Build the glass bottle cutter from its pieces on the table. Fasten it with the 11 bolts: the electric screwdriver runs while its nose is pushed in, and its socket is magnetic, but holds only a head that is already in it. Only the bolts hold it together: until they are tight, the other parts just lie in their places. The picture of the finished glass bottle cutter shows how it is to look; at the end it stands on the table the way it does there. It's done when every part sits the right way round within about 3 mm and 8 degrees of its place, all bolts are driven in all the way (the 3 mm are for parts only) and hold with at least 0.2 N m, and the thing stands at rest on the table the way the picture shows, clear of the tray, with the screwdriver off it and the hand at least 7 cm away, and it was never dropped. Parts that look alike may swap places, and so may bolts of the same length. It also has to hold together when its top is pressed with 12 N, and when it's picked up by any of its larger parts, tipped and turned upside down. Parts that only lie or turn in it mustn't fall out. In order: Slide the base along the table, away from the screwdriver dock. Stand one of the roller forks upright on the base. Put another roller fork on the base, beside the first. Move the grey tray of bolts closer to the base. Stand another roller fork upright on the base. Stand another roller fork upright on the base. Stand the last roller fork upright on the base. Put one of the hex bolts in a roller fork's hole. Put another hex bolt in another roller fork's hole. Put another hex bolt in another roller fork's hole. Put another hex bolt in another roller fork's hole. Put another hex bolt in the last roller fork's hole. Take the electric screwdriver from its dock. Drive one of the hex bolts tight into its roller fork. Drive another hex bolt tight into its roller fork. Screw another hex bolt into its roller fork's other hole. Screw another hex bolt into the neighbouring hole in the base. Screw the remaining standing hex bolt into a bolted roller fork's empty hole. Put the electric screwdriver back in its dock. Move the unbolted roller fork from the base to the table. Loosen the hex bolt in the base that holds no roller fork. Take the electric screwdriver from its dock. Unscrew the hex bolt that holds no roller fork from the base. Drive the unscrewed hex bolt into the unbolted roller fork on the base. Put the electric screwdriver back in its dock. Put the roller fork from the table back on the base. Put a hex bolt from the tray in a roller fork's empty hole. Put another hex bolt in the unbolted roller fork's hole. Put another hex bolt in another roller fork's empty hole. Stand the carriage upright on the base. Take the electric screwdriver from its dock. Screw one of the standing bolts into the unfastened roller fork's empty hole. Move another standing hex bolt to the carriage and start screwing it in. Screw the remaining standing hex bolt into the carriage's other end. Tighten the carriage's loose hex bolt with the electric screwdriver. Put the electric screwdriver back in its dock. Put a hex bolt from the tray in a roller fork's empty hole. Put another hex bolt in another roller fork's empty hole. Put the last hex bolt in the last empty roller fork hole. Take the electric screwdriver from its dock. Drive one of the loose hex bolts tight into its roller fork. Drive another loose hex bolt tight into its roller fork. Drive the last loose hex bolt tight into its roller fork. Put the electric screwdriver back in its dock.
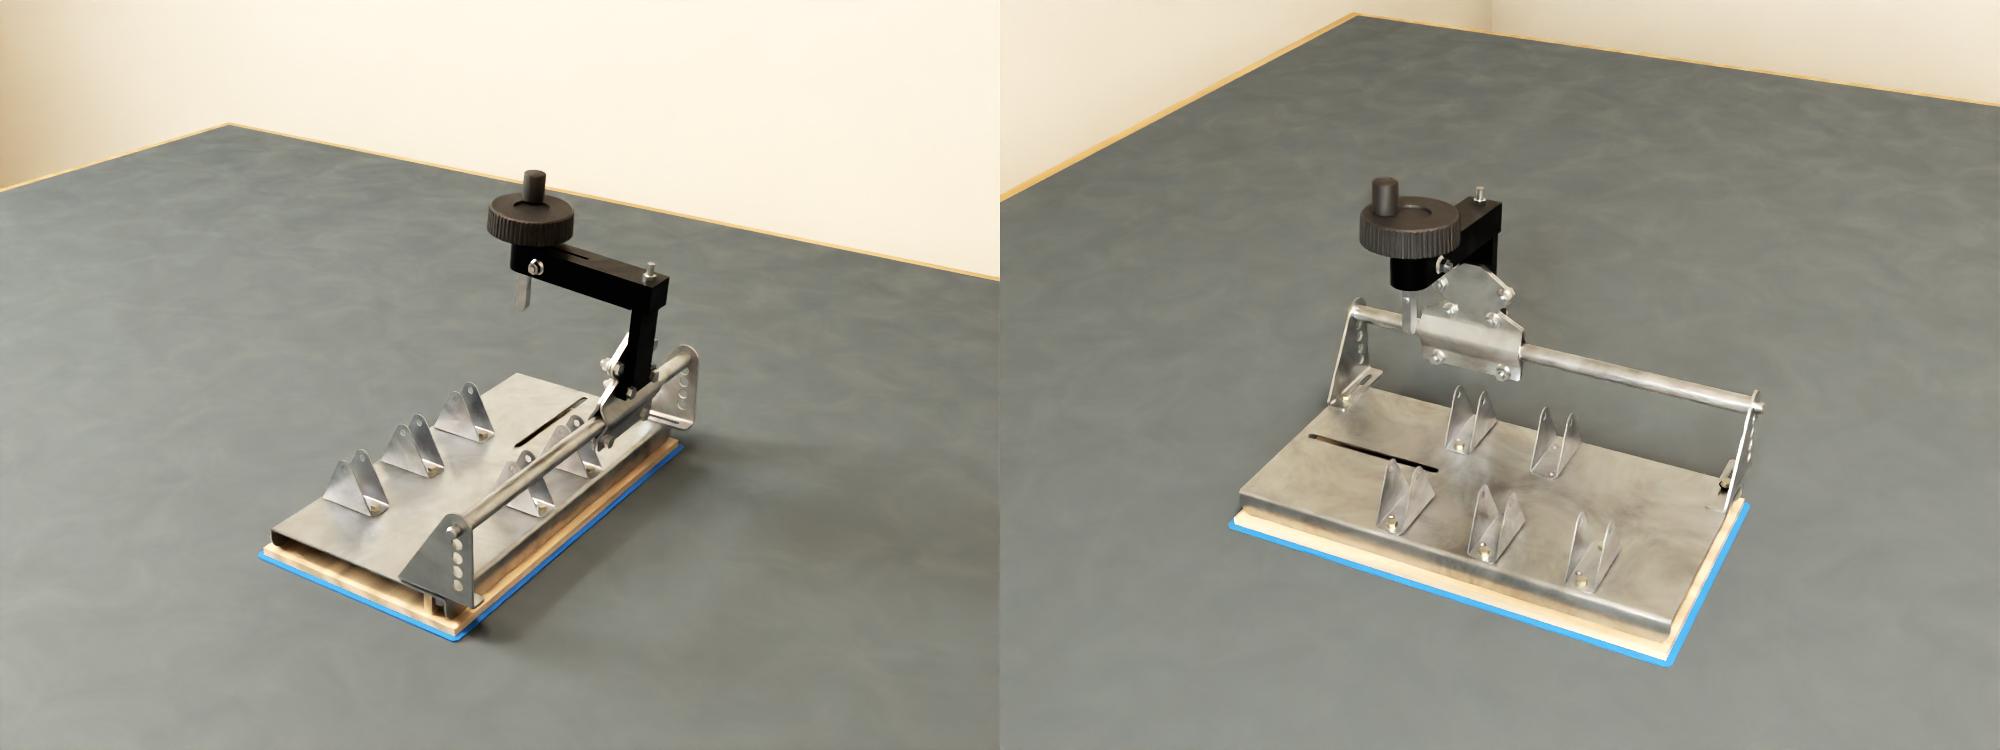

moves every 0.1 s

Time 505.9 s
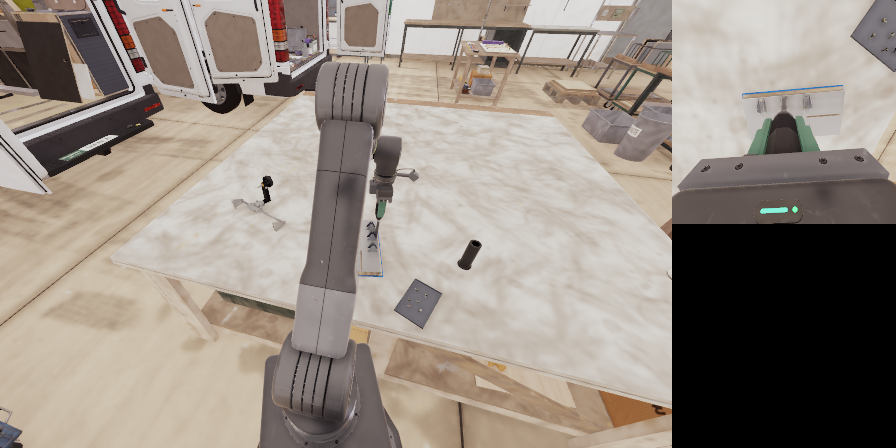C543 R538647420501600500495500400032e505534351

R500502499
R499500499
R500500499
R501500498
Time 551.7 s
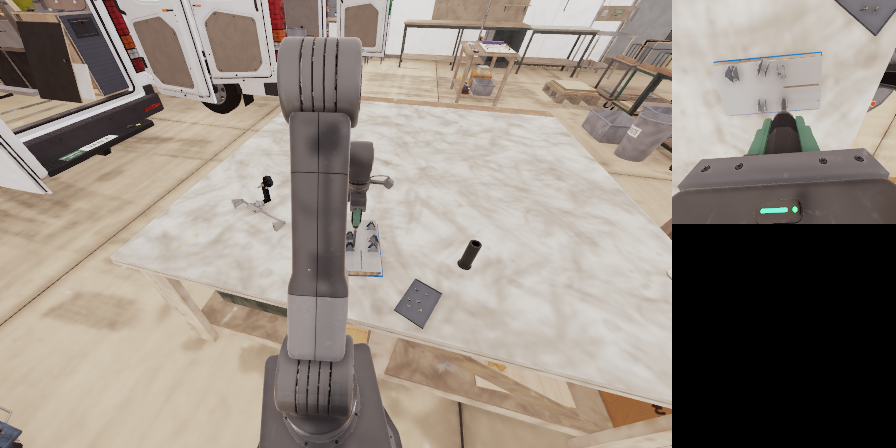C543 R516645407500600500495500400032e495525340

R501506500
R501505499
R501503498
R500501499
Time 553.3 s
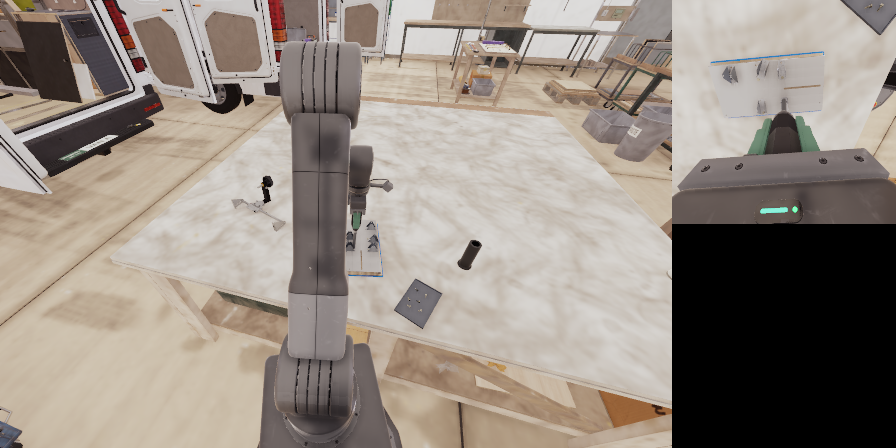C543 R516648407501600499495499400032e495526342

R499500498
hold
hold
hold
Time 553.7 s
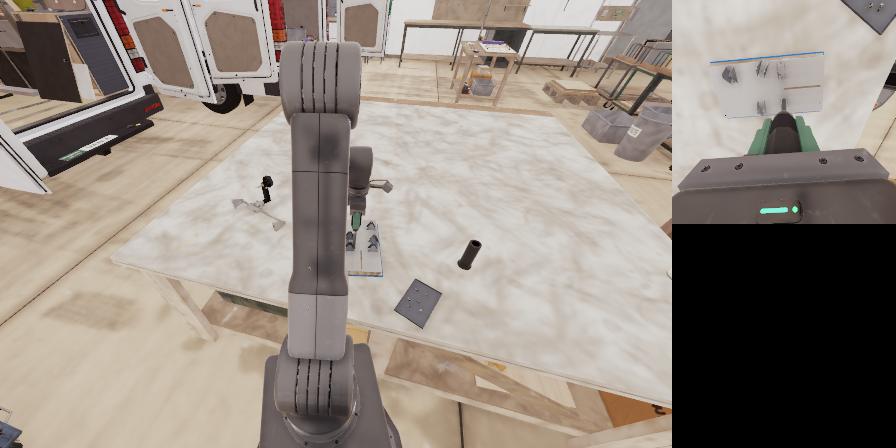C543 R516648407501600500495500400032e495526342

R499499499
hold
hold
hold
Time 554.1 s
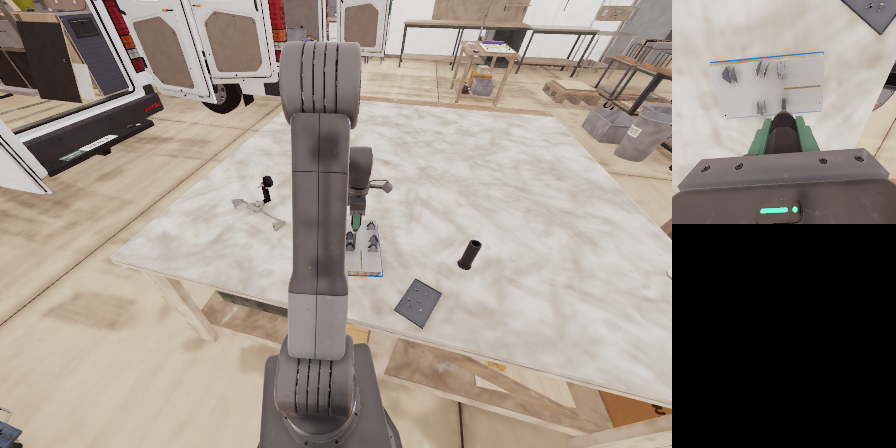C543 R516648407501600500495500400032e495526342

hold
hold
hold
hold
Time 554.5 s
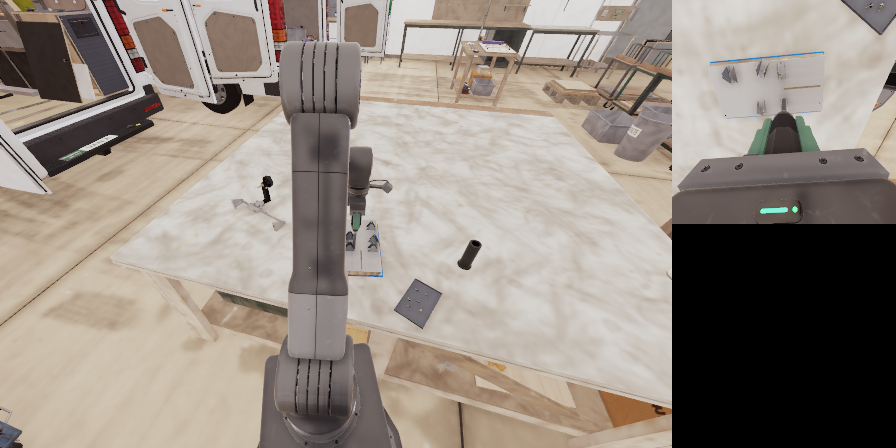C543 R516648407501600500495500400032e495526342

hold
hold
hold
R500499499
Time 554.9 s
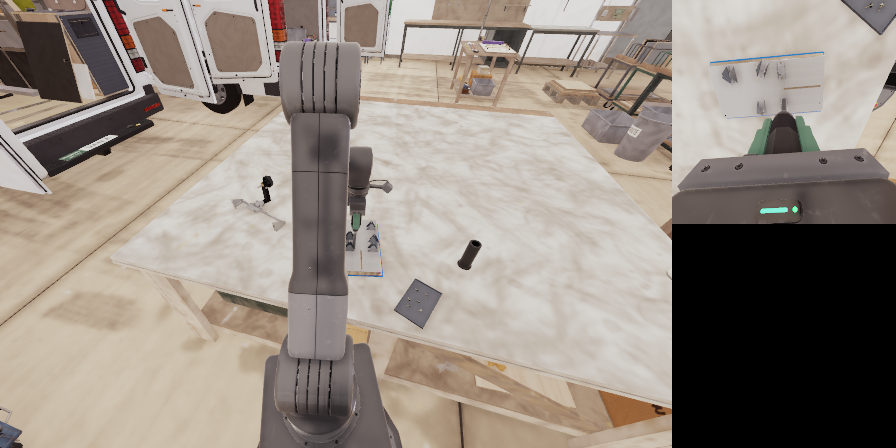C543 R516648407501600500495500400032e495526342

R500500499
R499501498
R499500498
R500500498
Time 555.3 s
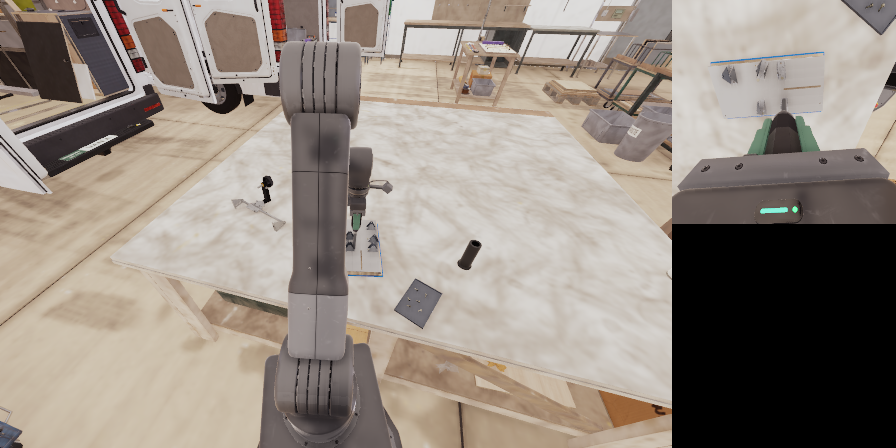C543 R516648407501600500495500400032e495526342

R501500499
R502500499
R501500500
R500500500
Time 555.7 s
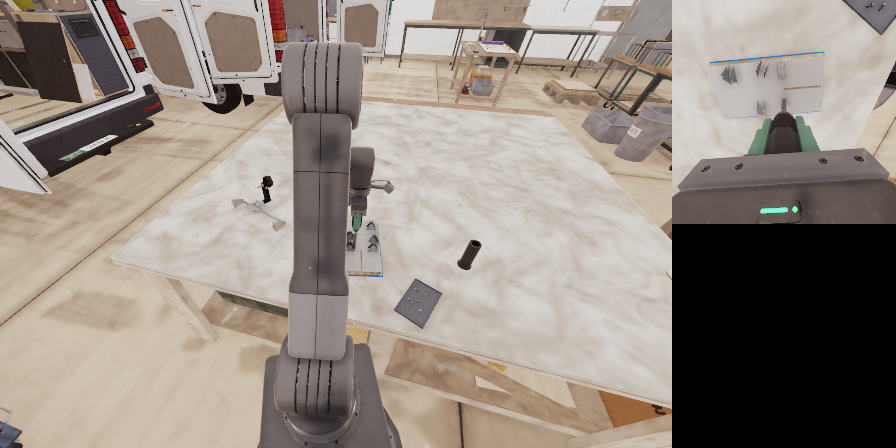C543 R516648407500600500495500400032e495526343

R499500500
R498500500
R498500499
R499501499
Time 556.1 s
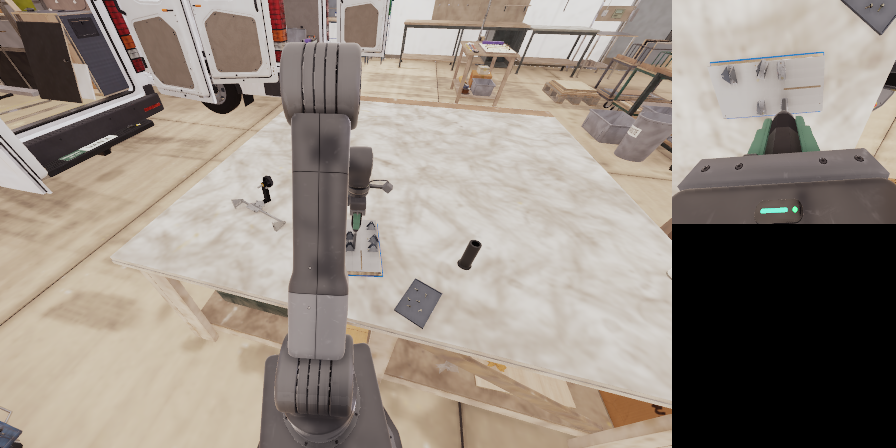C543 R516648407501600500495500400032e495526343

R500502499
R500503499
R500504499
hold
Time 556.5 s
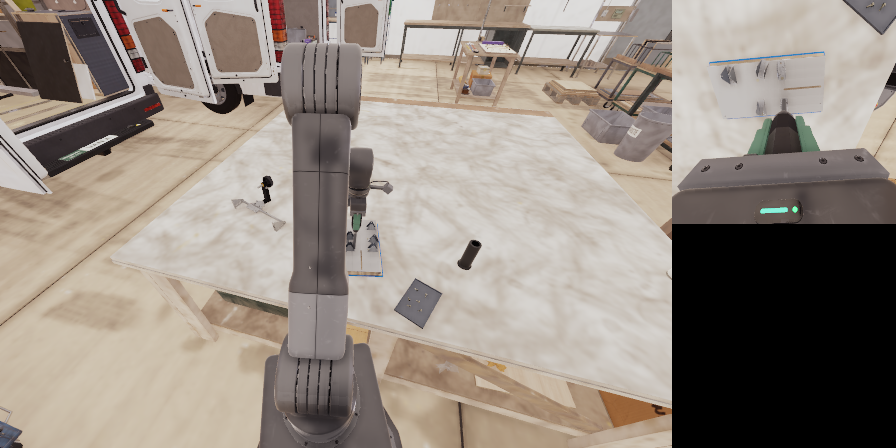C543 R516649407501600500495500400032e495527343

hold
R500503499
R500503498
hold
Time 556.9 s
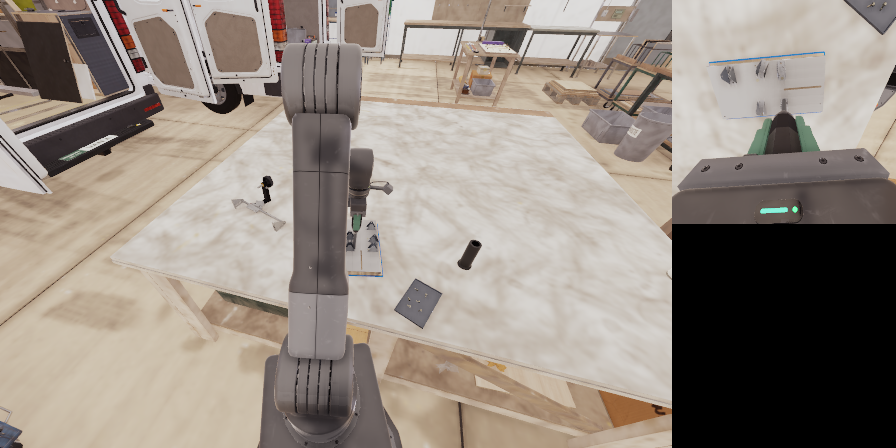C543 R516649407500600500495500400032e495527343

hold
hold
hold
R500501499
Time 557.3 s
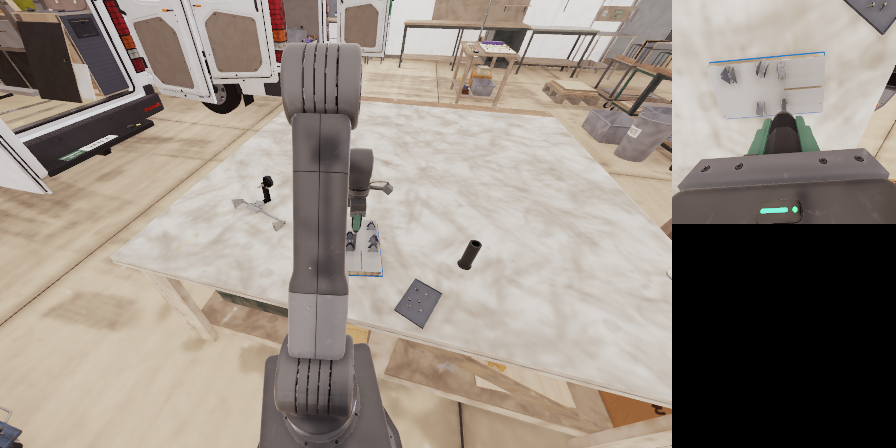C543 R516649407501600500495500400032e495527343

R500499499
R499498498
hold
hold
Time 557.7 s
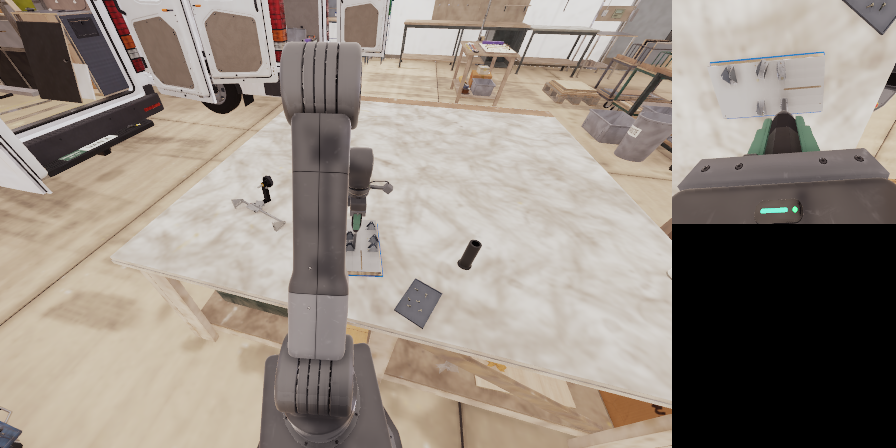C543 R516649407501600500495500400032e495526342

hold
hold
hold
hold
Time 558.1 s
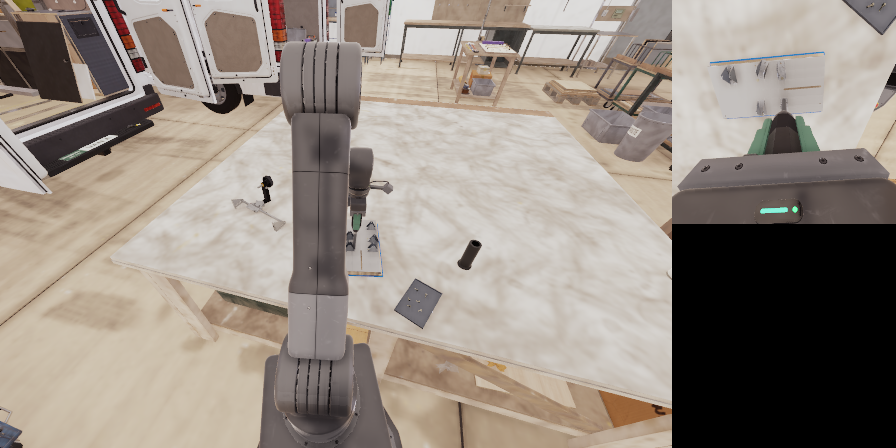C543 R516649407501600500495500400032e495526342

R500500499
hold
hold
hold
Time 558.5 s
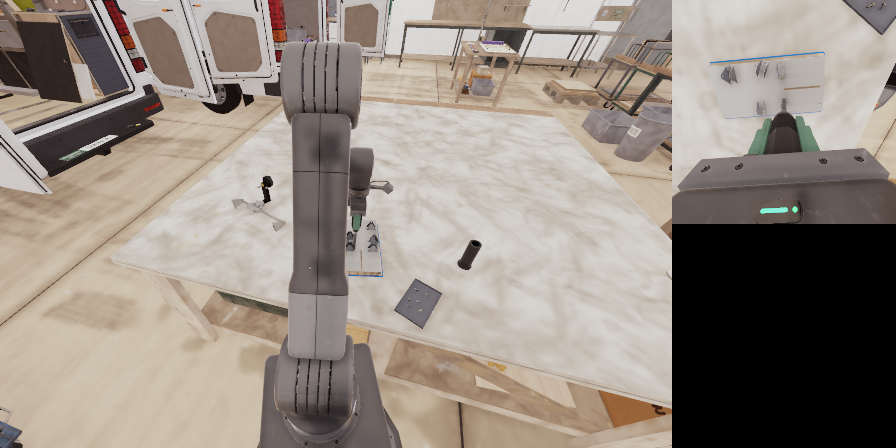C543 R516649407500600500495500400032e495526342

hold
hold
R500501498
R500502498
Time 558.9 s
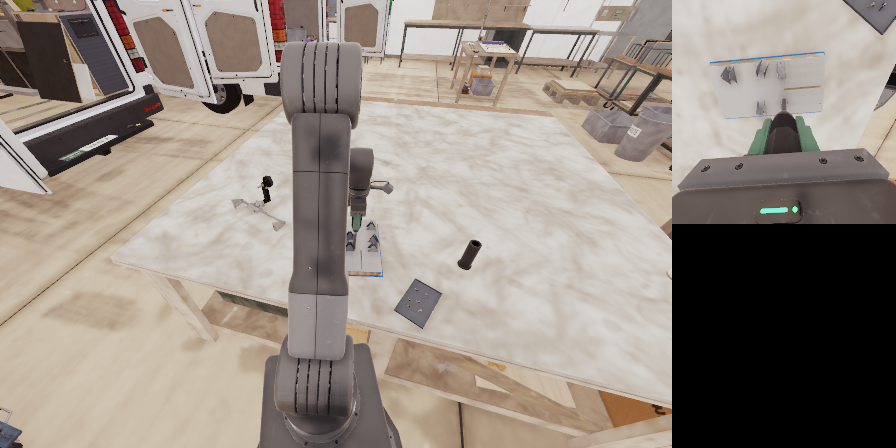C543 R516649407500600500495500400032e495526342

R500502499
R500503499
R500503499
R499503499
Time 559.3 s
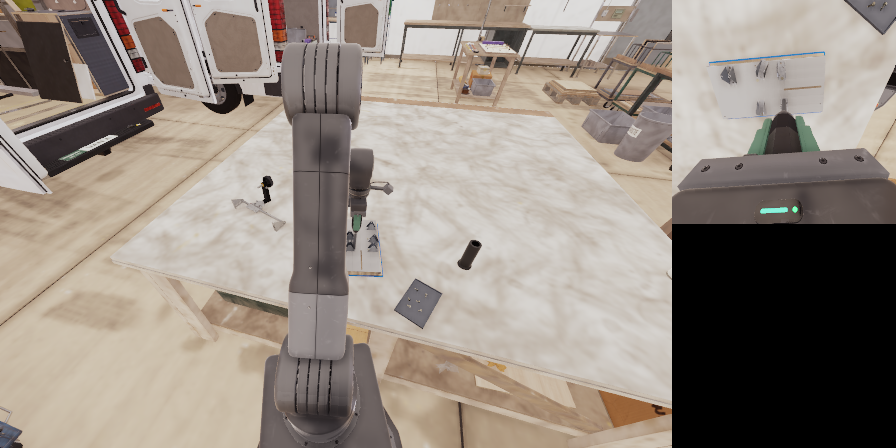C543 R516649407500600500495500400032e495527343

hold
hold
hold
R499503499
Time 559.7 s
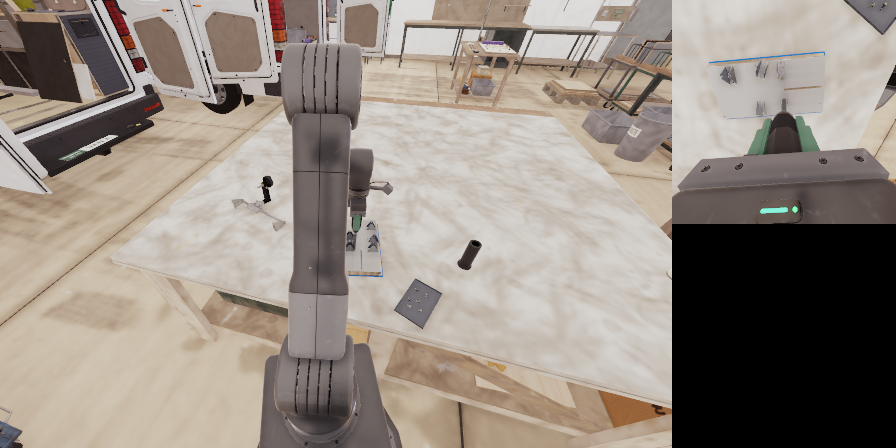C543 R516649407500600500495500400032e495527343

R499503499
R500503499
hold
hold
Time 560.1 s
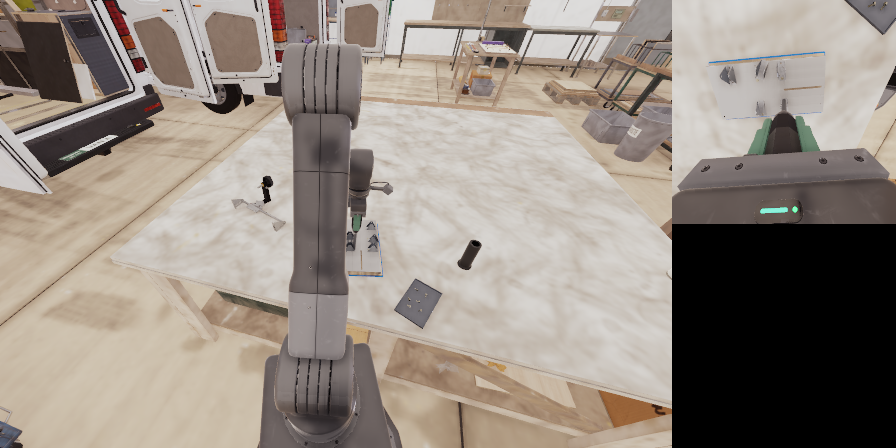C543 R516650407500600500495500400032e495527343

R499502499
R499502500
hold
R499503500
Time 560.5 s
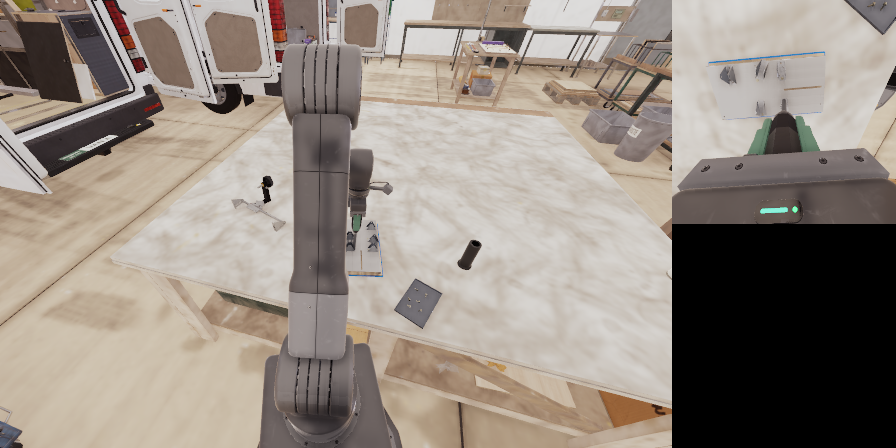C543 R516650407500600500495500400032e495527344

hold
R500503499
hold
hold
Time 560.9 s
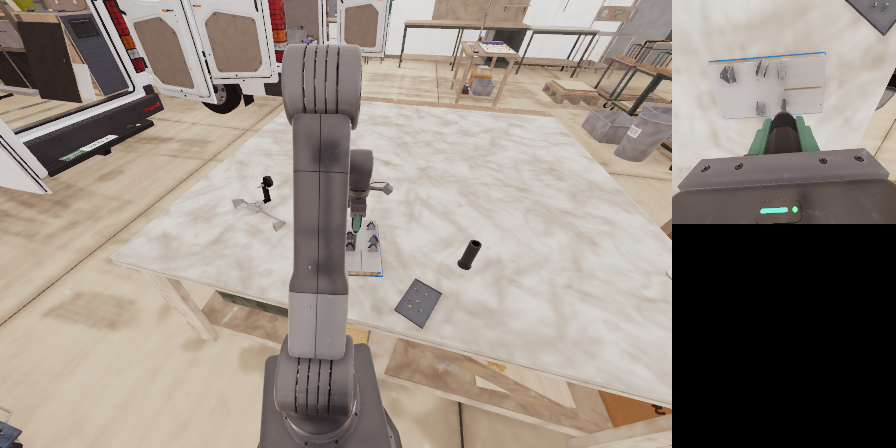C543 R516650407500600500496500400032e495527344

hold
R500503499
hold
hold
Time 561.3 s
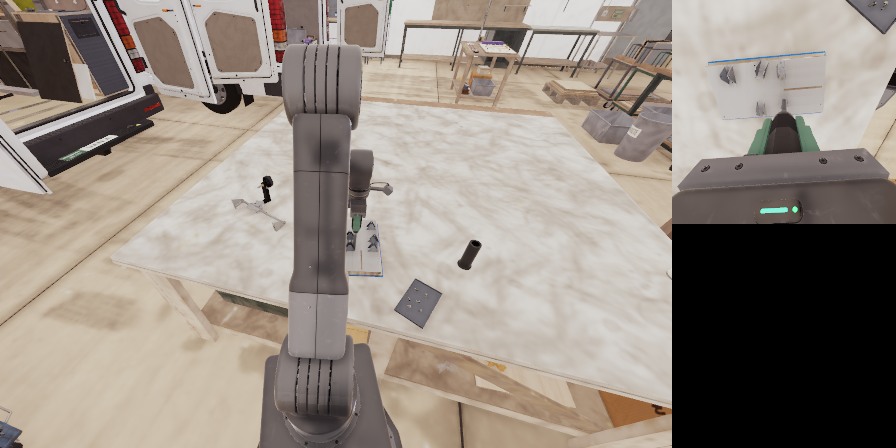C543 R516650407500600500495500400032e495527344

hold
hold
R500501499
R500499499
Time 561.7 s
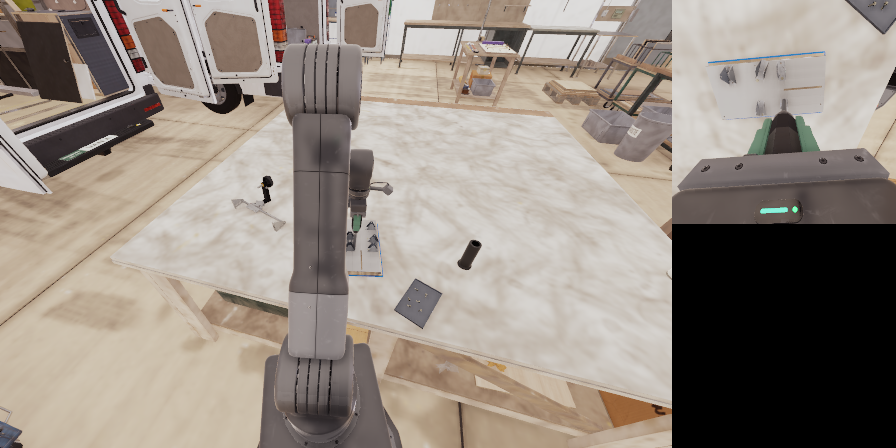C543 R516650407500600500495500400032e495527344

R500499499
R500500499
hold
hold
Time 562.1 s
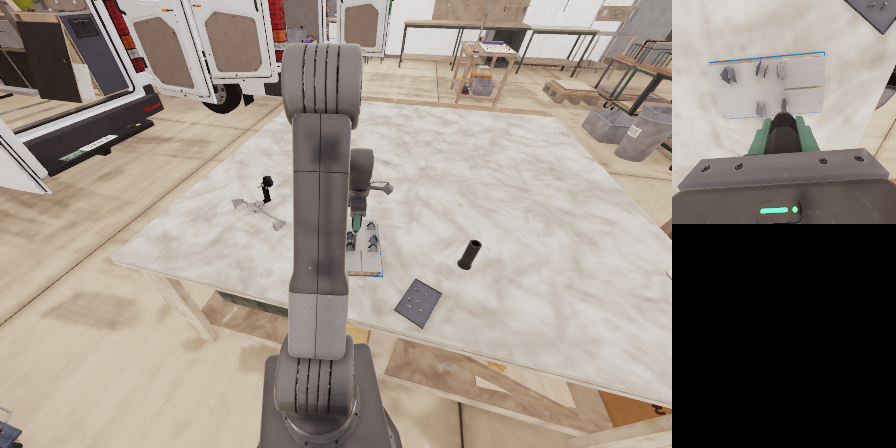C543 R516649407500600500495500400032e495527343

hold
hold
hold
hold
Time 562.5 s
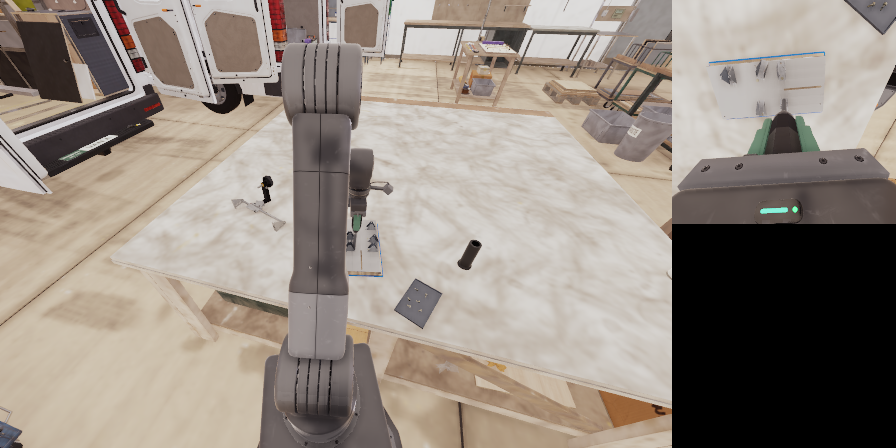C543 R516649407500600500495500400032e495527343

hold
hold
hold
hold
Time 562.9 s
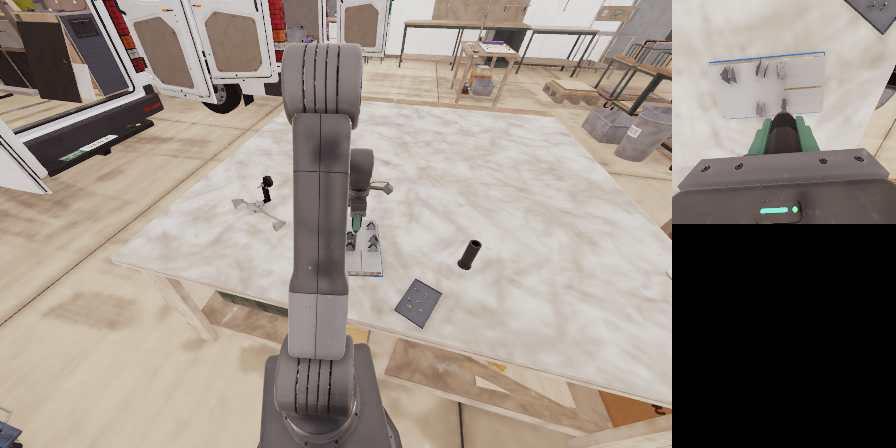C543 R516649407500600500495500400032e495527343

hold
hold
hold
hold
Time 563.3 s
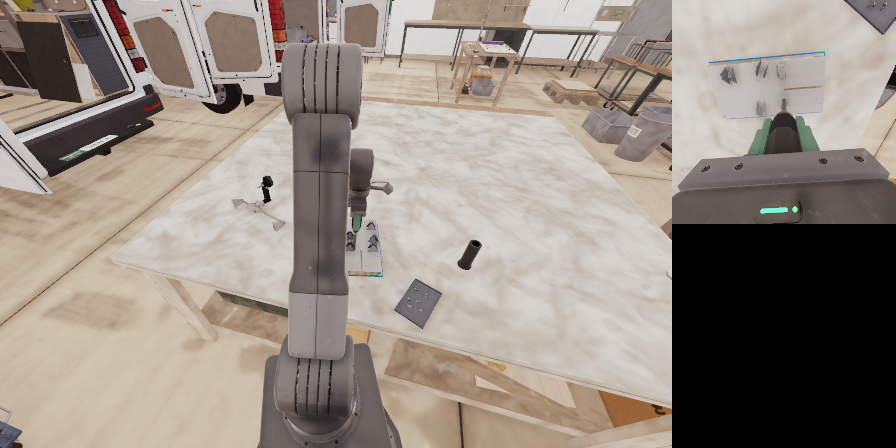C543 R516649407500600500495500400032e495527343

hold
hold
hold
hold
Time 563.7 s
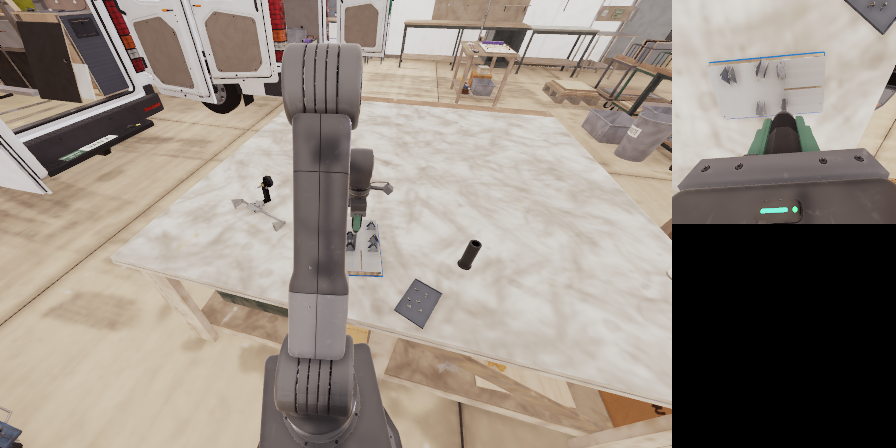C543 R516649407500600500495500400032e495527343

hold
hold
hold
hold
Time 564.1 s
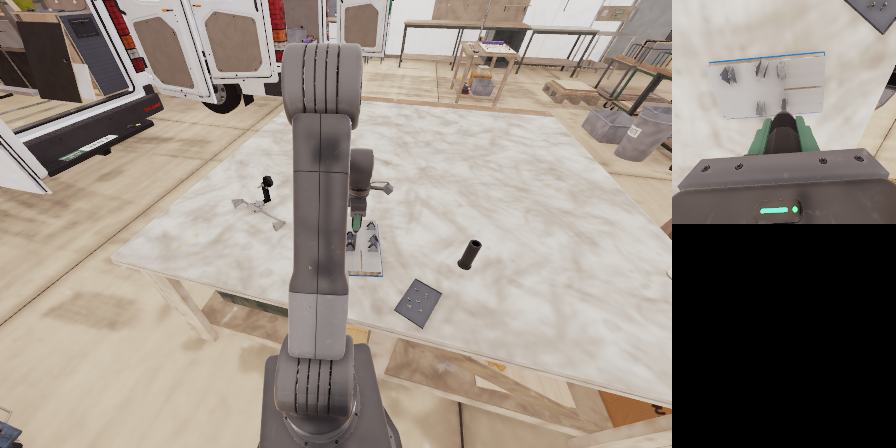C543 R516649407500600500495500400032e495527343

hold
hold
hold
hold
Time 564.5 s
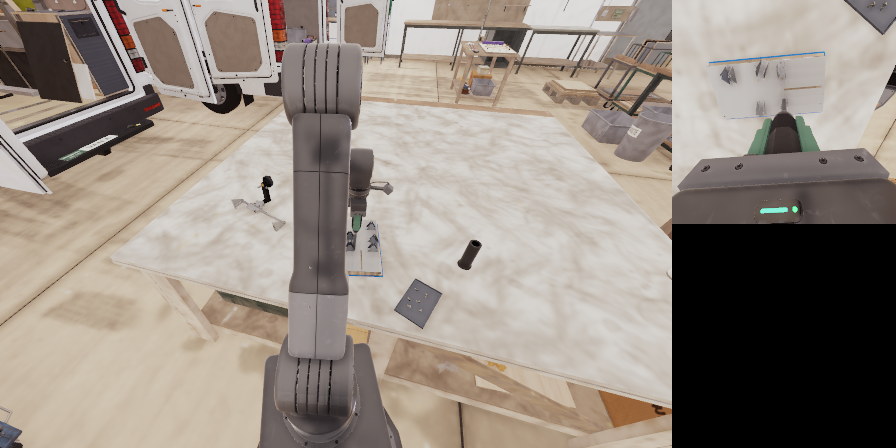C543 R516649407500600500495500400032e495527343

hold
hold
hold
hold
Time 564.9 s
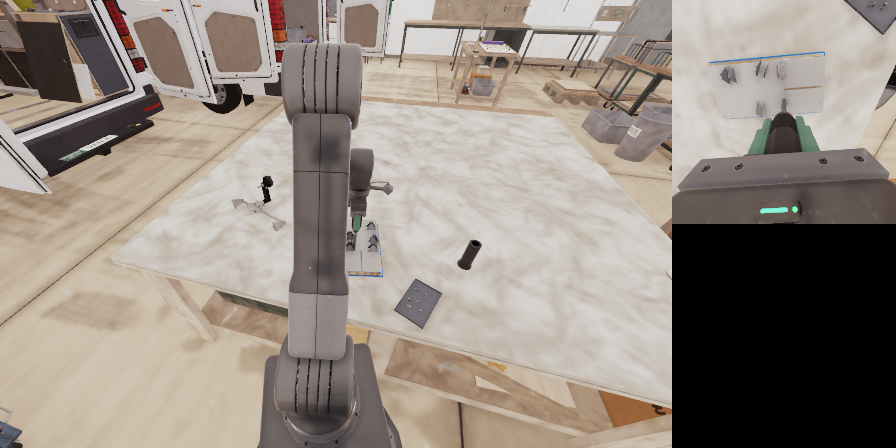C543 R516649407500600500495500400032e495527343

hold
hold
hold
hold
